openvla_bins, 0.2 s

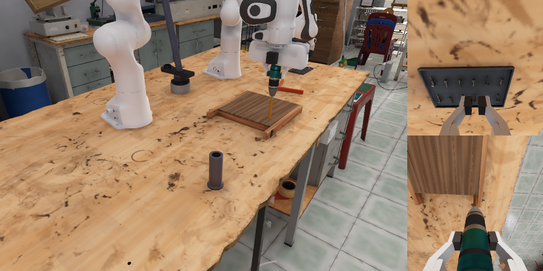R 247 -213 1033, -1 87 49, 80 29 -52, 35. L 587 -437 1794, 0 87 50, 67 -37 65, 9. Camera 560, 0 -87 -50

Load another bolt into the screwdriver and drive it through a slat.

128 131 130 128 128 128 1 127 136 133 128 128 128 30
